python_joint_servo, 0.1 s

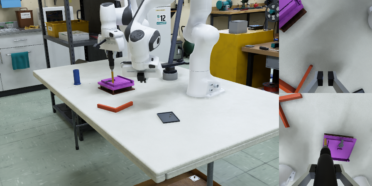R joints 17 15 32 117 -10 50 -138, 457 70 228, -1 0 -100, 21 -98 -1, 34. L joints 9 -1 -11 152 27 51 26, 405 325 132, -30 -36 -88, -76 66 -1, 10. Camera 1186 1633 555, -48 -82 -31, -86 51 -4
right.servo_j([0.295, 0.269, 0.551, 2.047, -0.171, 0.875, -2.413])
right.gripper.move(0.034)
left.servo_j([0.156, -0.009, -0.196, 2.660, 0.465, 0.893, 0.445])
left.gripper.move(0.010)

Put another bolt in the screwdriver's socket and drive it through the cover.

right.servo_j([0.294, 0.268, 0.550, 2.048, -0.171, 0.874, -2.415])
right.gripper.move(0.024)
left.servo_j([0.100, -0.041, -0.243, 2.696, 0.313, 0.800, 0.431])
